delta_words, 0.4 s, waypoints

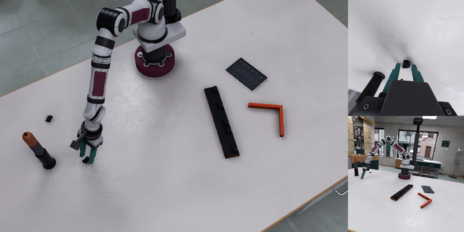R -329 1159 513, -28 93 -22, 80 11 -59, 32. Camera 1184, -1 86 51, 100 1 0

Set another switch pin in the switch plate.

R down 8 cw 1
